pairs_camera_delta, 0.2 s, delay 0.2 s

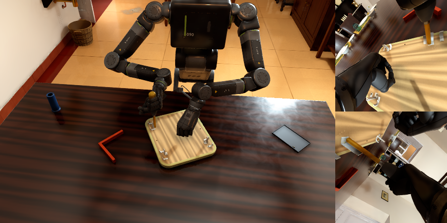R -117 -5 1132, -82 45 -34, 56 60 -57, 0, tips 16 52 119, 25 50 126, 5 39 119, -10 38 73, -22 37 70. L 75 106 1195, 1 73 69, 59 -56 58, 0, tips 17 -40 106, 19 -51 107, 6 -44 67, -10 -42 61, -21 -41 55. Base. Camera 943, -1 -73 -68

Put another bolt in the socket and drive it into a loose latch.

R: position x=+0 y=+4 z=+4 rotation rx=-0.1 ry=-0.6 rz=+0.5 thumb thumb_x=+11 thumb_y=+17 thumb_z=-10 index index_x=-7 index_y=-20 index_z=-10 middle middle_x=+0 middle_y=-1 middle_z=-1 ring ring_x=+0 ring_y=+1 ring_z=-7 little little_x=+1 little_y=+2 little_z=-11 | L: position x=+0 y=+0 z=+0 rotation rx=+0.1 ry=+0.0 rz=+0.0 thumb thumb_x=+1 thumb_y=-2 thumb_z=-2 index index_x=+0 index_y=+1 index_z=+0 middle middle_x=+0 middle_y=+0 middle_z=+0 ring ring_x=+0 ring_y=+0 ring_z=-1 little little_x=+0 little_y=+0 little_z=+0 | base forward=+0 left=+0 turn_left=+0.0
